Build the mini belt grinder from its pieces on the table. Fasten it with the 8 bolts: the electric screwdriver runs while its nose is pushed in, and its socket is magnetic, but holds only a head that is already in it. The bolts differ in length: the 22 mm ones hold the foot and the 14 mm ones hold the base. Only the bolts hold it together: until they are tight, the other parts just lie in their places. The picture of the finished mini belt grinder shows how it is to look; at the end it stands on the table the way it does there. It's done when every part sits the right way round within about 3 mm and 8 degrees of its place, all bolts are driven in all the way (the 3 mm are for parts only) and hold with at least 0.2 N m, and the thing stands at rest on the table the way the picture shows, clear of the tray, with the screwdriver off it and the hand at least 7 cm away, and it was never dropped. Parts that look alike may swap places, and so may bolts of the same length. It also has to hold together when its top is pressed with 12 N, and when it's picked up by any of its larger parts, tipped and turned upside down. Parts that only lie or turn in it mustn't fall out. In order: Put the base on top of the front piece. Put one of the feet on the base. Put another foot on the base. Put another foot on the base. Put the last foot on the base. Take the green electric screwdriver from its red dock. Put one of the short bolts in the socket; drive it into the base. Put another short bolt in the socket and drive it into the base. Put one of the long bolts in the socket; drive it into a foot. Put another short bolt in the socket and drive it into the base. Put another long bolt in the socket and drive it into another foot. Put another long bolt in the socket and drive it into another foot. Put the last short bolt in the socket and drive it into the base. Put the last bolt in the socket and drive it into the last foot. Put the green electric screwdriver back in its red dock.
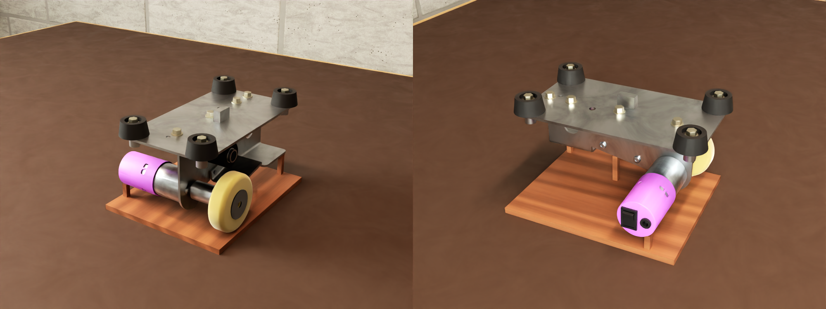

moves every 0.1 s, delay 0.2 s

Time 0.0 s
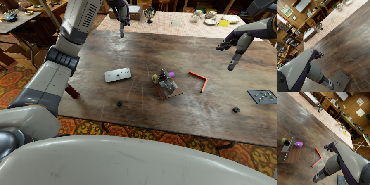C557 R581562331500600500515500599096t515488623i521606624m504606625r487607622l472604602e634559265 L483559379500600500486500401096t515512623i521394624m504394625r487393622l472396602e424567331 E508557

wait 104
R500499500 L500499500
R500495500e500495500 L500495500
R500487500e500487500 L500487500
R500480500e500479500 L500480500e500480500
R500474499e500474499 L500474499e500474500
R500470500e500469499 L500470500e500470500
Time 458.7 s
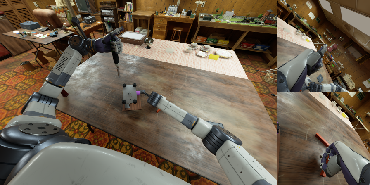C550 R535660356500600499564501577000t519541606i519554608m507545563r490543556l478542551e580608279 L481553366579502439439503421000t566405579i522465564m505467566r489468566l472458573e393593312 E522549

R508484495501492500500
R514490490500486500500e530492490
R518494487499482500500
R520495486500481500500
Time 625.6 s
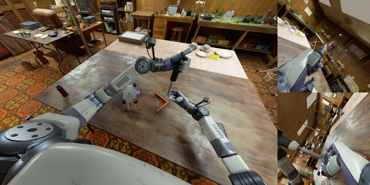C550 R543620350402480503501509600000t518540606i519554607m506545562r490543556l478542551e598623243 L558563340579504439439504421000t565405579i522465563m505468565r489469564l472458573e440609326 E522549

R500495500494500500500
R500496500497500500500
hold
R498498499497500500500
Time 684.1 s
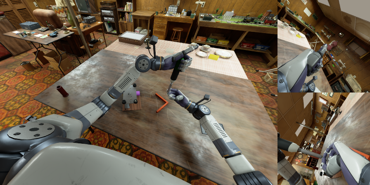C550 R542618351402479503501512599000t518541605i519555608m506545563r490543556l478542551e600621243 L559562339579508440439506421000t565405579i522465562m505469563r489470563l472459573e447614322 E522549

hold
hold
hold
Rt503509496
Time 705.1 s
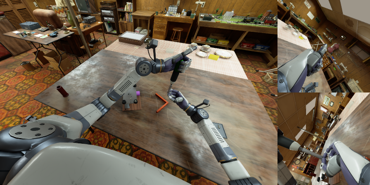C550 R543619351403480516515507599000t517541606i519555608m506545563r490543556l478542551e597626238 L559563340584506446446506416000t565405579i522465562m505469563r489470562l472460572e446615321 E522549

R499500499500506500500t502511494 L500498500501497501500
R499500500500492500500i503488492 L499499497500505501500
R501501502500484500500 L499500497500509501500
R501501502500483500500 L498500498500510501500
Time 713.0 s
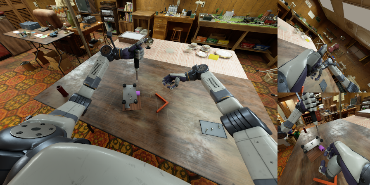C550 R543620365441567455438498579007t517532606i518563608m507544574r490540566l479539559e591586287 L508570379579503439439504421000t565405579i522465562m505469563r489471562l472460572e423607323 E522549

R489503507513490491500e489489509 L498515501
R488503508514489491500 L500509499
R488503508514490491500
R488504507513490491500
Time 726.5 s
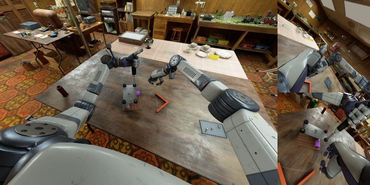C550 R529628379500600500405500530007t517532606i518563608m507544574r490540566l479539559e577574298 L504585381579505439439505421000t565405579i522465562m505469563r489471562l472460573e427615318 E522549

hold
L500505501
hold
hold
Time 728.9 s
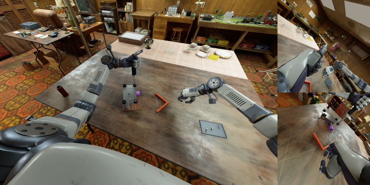C550 R580644350500600501406500534007t517532606i518563608m507544574r490540566l479539559e617584266 L504586381579505439439505421000t565405579i522465562m505469563r489471562l472459573e427615318 E522549

R541513479500501500500
R541512478
R541513476499501500500e510498479
R541512477499501500500
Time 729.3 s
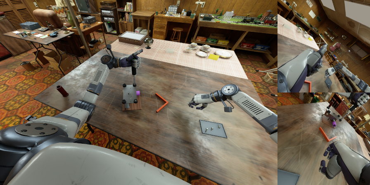C550 R597649341500600501407500536007t517532606i518563608m507544574r490540566l479539559e623584256 L504586381579505439439505421000t565405579i522465562m505469563r489471562l472459573e427615318 E522549

R541512478
R541512478500501500500
R538511479500501500500
R534510481
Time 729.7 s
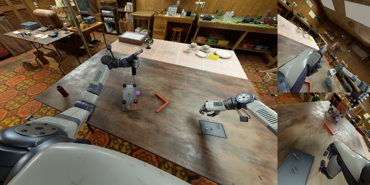C550 R614654331500600500407500537007t517532606i518563608m507544574r490540566l479539559e627585248 L504586381579505439439505421000t565405579i522465562m505469563r489471562l472459573e427615318 E522549

R528509485500501500500
R525508488
R522506490
R517505492e501497500
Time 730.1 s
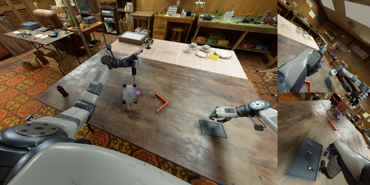C550 R628658322500600501408499538007t517532606i518563608m507544574r490540566l479539559e628586244 L504586381579505439439505421000t565405579i522465562m505469563r489471562l472459573e427615318 E522549

R512504494499500499500
R506502497
hold
hold
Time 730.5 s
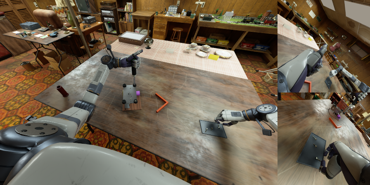C550 R636660318500600500408500539007t517532606i518563608m507544574r490540566l479539559e628585244 L504586381579505439439505421000t565405579i522465562m505469563r489471562l472459573e427615318 E522549

hold
hold
hold
hold
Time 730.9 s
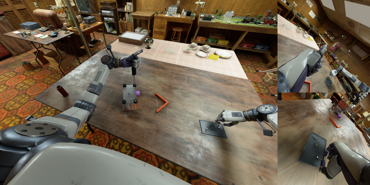C550 R636660318500600500408500539007t517532606i518563608m507544574r490540566l479539559e628585244 L504586381579505439439505421000t565405579i522465562m505469563r489471562l472459573e427615318 E522549

hold
hold
hold
hold
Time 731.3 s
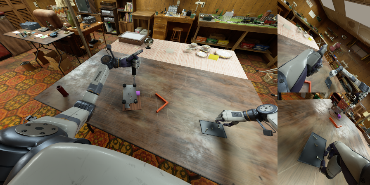C550 R636660318500600500408500539007t517532606i518563608m507544574r490540566l479539559e628585244 L504586381579505439439505421000t565405579i522465562m505469563r489471562l472459573e427615318 E522549

R500501501500501500500
R498505500500503500500
R496510498500504500500
R496512497
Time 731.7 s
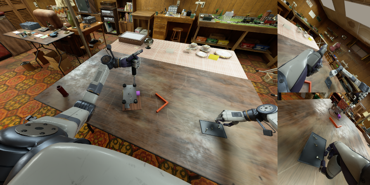C550 R636660318500600500408500539007t517532606i518563608m507544574r490540566l479539559e628585244 L504586381579505439439505421000t565405579i522465562m505469563r489471562l472459573e427615318 E522549

R497511498
R499508500
R499507501
R499506501
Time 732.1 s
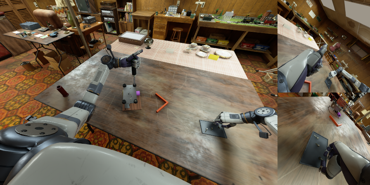C550 R635664317500600500409500542007t517532606i518563608m507544574r490540566l479539559e628587242 L504586381579505439439505421000t565405579i522465562m505469563r489471562l472459573e427615318 E522549

R500505501
R500505501
R500505501
hold
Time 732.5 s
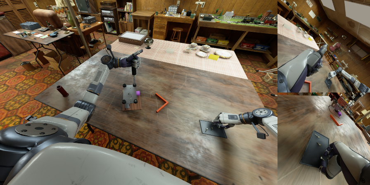C550 R634666317500600500409500542007t517532606i518563608m507544574r490540566l479539559e627588243 L504586381579505439439505421000t565405579i522465562m505469563r489471562l472459573e427615318 E522549

Rt500499501
Rt500501501i500499501
Rt500502500i500498500r500500499
Rt501505498i501496498m500500497r500500497l500500498
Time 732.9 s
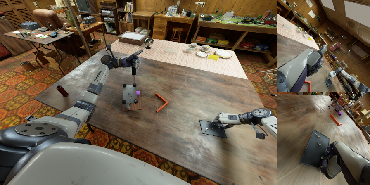C550 R635667317500600500409500542006t517532606i518563607m507544574r490540566l479539559e627589243 L504586381579505439439505421000t565405579i522465562m505469563r489471562l472459573e427615318 E522549

Rt501506497i501494497
Ri501495498m500500497r500500497l501500497
Rt500503499m500500497r500500497l501501498
Rt500503500i500498500m500500497r500500497l501501498
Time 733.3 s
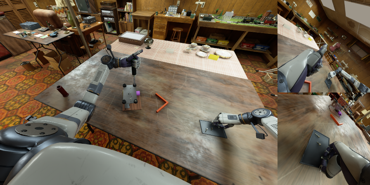C550 R635667317501600500409500542001t518536605i519559606m507544571r490540564l478540558e627589243 L504586381579505439439505421000t565405579i522465562m505469563r489471562l472459573e427615318 E522549

Rm500500497r500500497l500500498
Rt500502500i500498500m500500497r500500497l500500498
Rt500501501i500500501m500500497l500500498
Ri500499501m500501498r500501499
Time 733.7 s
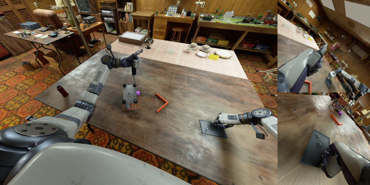C550 R634667317501600500409500542000t518539604i519556605m507544568r490540560l479540555e627589243 L504586381579505439439505421000t565405579i522465562m505469563r489471562l472459573e427615318 E522549

Rt500501500m500501500r500502500
Rt500500501i500500501m500500501
R501501500m500500502r499501501l500500501
R501501499t500499501i500501501m500499503r500500502l500500502
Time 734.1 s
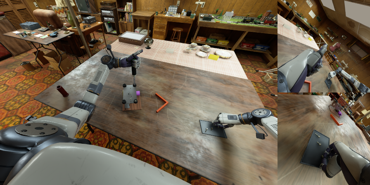C550 R634667317500600500409500542000t518539605i519555606m507544565r490541559l479540553e627589243 L504586381579505439439505421000t565405579i522465562m505469563r489471562l472459573e427615318 E522549

Rm500500503r500499503l500500503
Rm500500503r500499503
Rm500500503l500499502
Rt500503499i500497500m500500501
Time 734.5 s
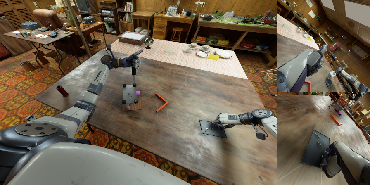C550 R635667317500600500409500542000t518539606i519556607m507544568r490541561l479540555e627589243 L504586381579505439439505421000t565405579i522465562m505469563r489471562l472459573e427615318 E522549

Ri500497499m500500499r500500499l500500499
Rm500500498r500501498
Rt500503499m500500498l501501498
R501500501m500500498
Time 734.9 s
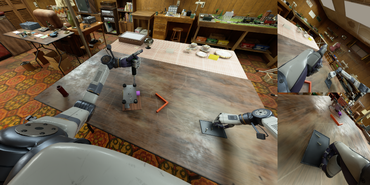C550 R635667317500600500409500542000t518539605i519555607m507544570r490541562l478539557e627589243 L504586381579505439439505421000t565405579i522465562m505469563r489471562l472459573e427615318 E522549

R501499501t500504499i500497499m500500498r500500498l500501498
R500496501t501504498i501496498m500500497r500500498
R499492501t501505498i501495498r500501497l500500498
R500489501m500500497l500501498
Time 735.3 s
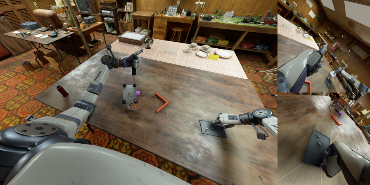C550 R635667317500600500409500542000t518540606i519555607m507544567r490542560l479541554e627589243 L504586381579505439439505421000t565405579i522465562m505469563r489471562l472459573e427615318 E522549

R500488501m500501498r500501498
R500492501i501495497r500501498
Rm500501499l500500499
hold
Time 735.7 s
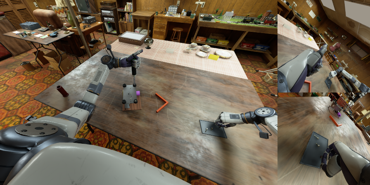C550 R635663317501600500409500542000t518541606i519555607m507544564r490543557l478542552e629587241 L504586381579505439439505421000t565405579i522465562m505469563r489471562l472459573e427615318 E522549

hold
hold
R500499502t500507496i501492495
R500496502t501510494i502490493
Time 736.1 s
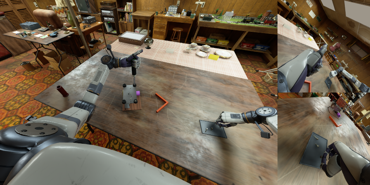C550 R635662317500600500409500542000t518541606i519555607m507545563r490543556l478542551e629586241 L504586381579505439439505421000t565405579i522465562m505469563r489471562l472459573e427615318 E522549

R500494501i502489493
Rt501511494
Ri502489493
hold
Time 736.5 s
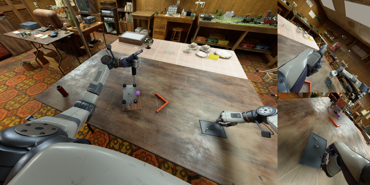C550 R635661317500600500409500542000t518541605i519555607m507545563r490543556l478542551e629586240 L504586381579505439439505421000t565405579i522465562m505469563r489471562l472459573e427615318 E522549

hold
Rt502510494
hold
R499500501
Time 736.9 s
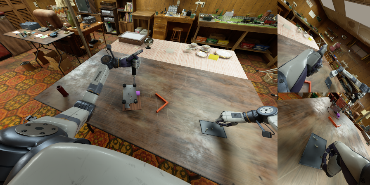C550 R635660317500600500409500542000t517541605i519555608m507545563r490543556l478542551e629586240 L504586381579505439439505421000t565405579i522465562m505469563r489471562l472459573e427615318 E522549

R497497502498502501500m500500499 L500498500
R494494504496505502500 L500489500499500500500
R489489507495508503500 L503479498
R484486508493511504500 L507469494
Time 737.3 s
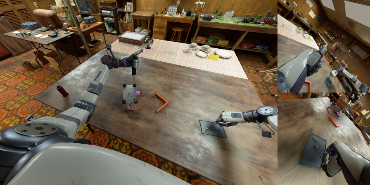C550 R634660317500600499410500543000t517541605i519555608m507545563r490543556l478542551e629586240 L504586381579505439439505421000t565405579i522465562m505469563r489471562l472459573e427615318 E522549

R481484508492513505500 L515472486501499500500r500496494
R478483508491514507500 L522480480
R477483509490513508500 L527487479
R476484510489513509500e500494507 L528490480
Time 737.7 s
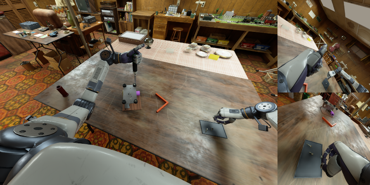C550 R628655320494599490417500556000t517541605i519555608m507545562r490543556l478542551e630584240 L507576378580504440439504421000t565405579i522465562m505469563r488471562l472459573e427613319 E522549

R475485510489513510500 L527492479
R475484510490513511500t502510495 L526491479
R474485509491512511500 L526490478
R474485510491512512500 L528489478
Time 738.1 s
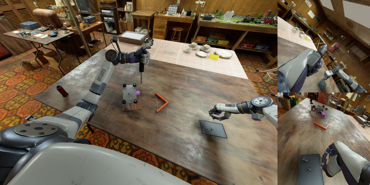C550 R618647323479595478429500570000t517541605i519555608m507545562r490543556l478542551e630582243 L519571370580504440440504420000t565405579i522465562m505469563r489471562l472460573e430615318 E522549

R475487510491512513500i503488492 L528491477
R475488510491511513500 L527491477
R474488509491511513500 L526491476
R474488510492511513500e498502503 L527490476
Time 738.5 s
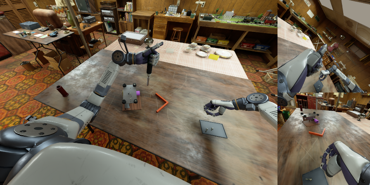C550 R606641327459587472442499582000t517541606i519555608m507545562r490543556l478542551e629583245 L530568361580504440440504420000t565405579i522465562m505469563r489471562l472460573e434616318 E522549

R474489510493511514500 L527490477
R475489510494511515500 L527490478
R474489510494511515500 L527491479
R474488510494511515500 L527492479
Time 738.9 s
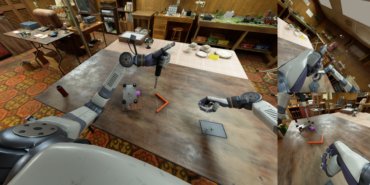C550 R595636331439573470456500590000t517541606i519555608m507545562r490543556l478542551e628584246 L541564351580504440440504420000t565405579i522465562m505469563r489471562l472460573e439617319 E522549

R472489509495510515500 L526495482
R472490510495511516500 L524499484
R472492509496511516500 L520503489
R473493509497510516500 L515503492
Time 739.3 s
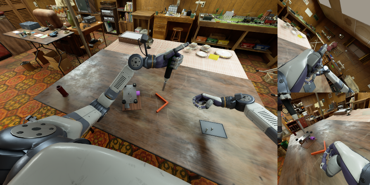C550 R583630336421556475470499595000t517541606i519555608m507545562r490543556l478542551e626588245 L552561343580504440440505420000t565405579i522465562m505469563r489471562l472460573e446616320 E522549

R473494508497510516500t503510495e489524493 L509502496
R472495509498510516500 L504500498
R471497509498509517500e481532494
R470498511498508518500e476536497
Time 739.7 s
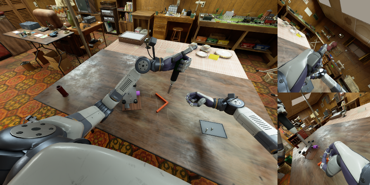C550 R571626340407535486484499599000t517541606i519554608m507545562r490543556l478542551e623595243 L559562339580504440440504420000t565405579i522465562m505469563r489471562l472460573e450617319 E522549

R469500511498506518500e470538499 L499500500
R468500510499504518500i503488491
R469501509500503517500e466533503
R473501508500503515500
